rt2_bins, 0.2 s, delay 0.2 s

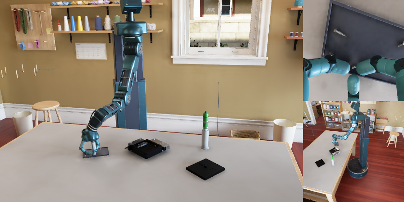R 452 -343 768, 10 -1 -99, 26 97 1, 13, tips 0 -15 135, 12 7 135, -13 7 135. Base. Camera 1950 -385 1548, -92 25 -30, 27 96 -3

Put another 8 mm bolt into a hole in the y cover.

0 128 128 128 128 128 128 240 128 129 128 127 127 128 128 128 128 128 128 128
